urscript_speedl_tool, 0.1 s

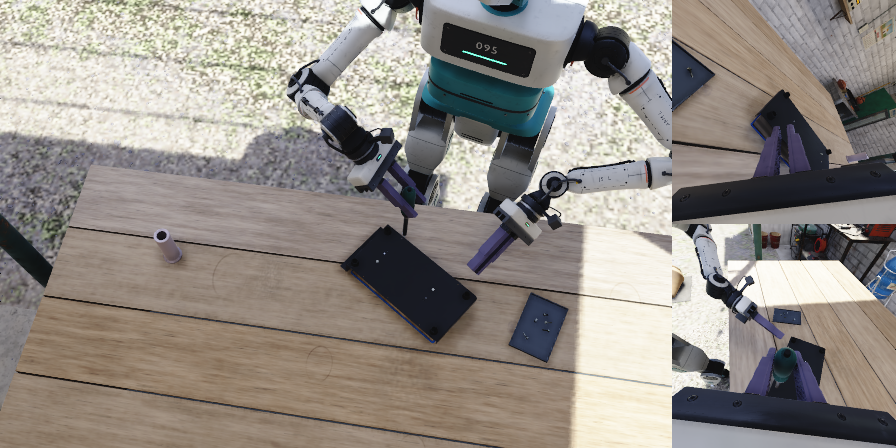R 119 1385 747, 62 70 -37, -50 -1 -87, 31. L 269 1561 676, -68 42 -60, -58 -81 9, 12. Base. Camera 1661, -3 89 45, 100 4 0

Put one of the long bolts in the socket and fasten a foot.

speedl(in_tool([-0.107, -0.028, -0.056, -0.14, 0.01, 0.16]), a=5) # right
rq_move(214) # right
speedl(in_tool([0.057, -0.040, -0.015, 0.41, -0.05, -1.63]), a=5) # left
rq_move(226) # left
set_base([0.000, 0.000, 0.00])
